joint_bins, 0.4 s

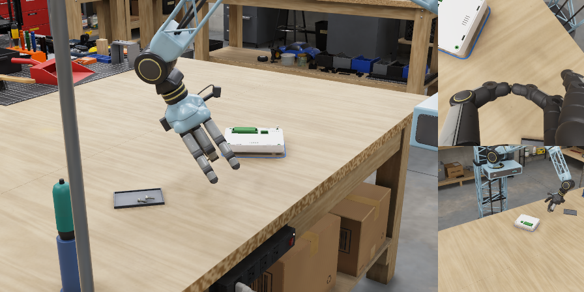R joints -39 57 -20 86 6 64 -125, 662 232 58, -29 -36 -89, -82 58 4, 1, tips 0 -14 158, 30 105 171, 0 11 160, -30 105 171. Torso joints 506. Camera -187 1253 602, 59 -72 -36, -78 -63 -1

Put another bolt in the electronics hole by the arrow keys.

129 135 116 136 106 148 125 0 128 128 128 128 128 128 128 128 128 128 128 128 129
